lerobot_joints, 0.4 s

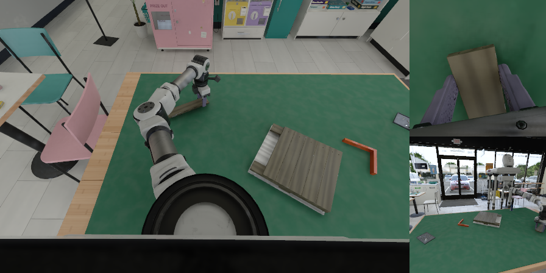R joints -34 75 86 63 105 86 34, 881 22 26, 0 0 -100, -89 -45 0, 51. Torso joints 651. Base. Camera 240 1 668, 53 0 -85, 1 -100 0
{"j1.pos": -33.9, "j2.pos": 75.1, "j3.pos": 86.2, "j4.pos": 62.6, "j5.pos": 104.8, "j6.pos": 86.3, "j7.pos": 34.3, "grip.pos": 46, "t1.pos": 650.9, "forward.pos": 0.0, "left.pos": 0.0, "turn_left.pos": 0.0}

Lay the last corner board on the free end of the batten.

{"j1.pos": -36.9, "j2.pos": 80.3, "j3.pos": 84.4, "j4.pos": 72.4, "j5.pos": 101.0, "j6.pos": 92.7, "j7.pos": 36.5, "grip.pos": 37, "t1.pos": 650.9, "forward.pos": 0.0, "left.pos": -0.2, "turn_left.pos": 0.0}
